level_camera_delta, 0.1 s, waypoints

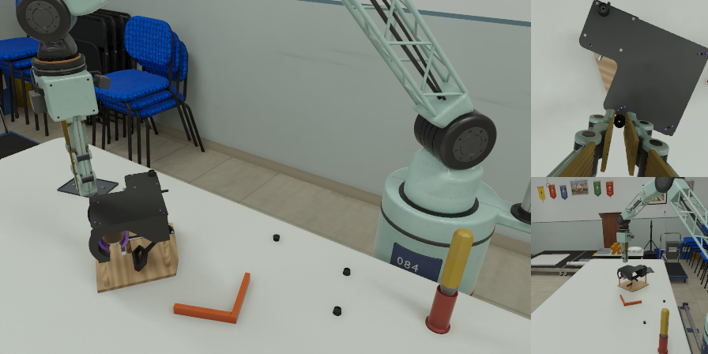R -372 478 808, 0 100 0, 57 0 -82, 15. Base. Camera 1461, 1 49 87, 100 -2 0

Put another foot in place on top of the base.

R502504502501500500491 B500500500
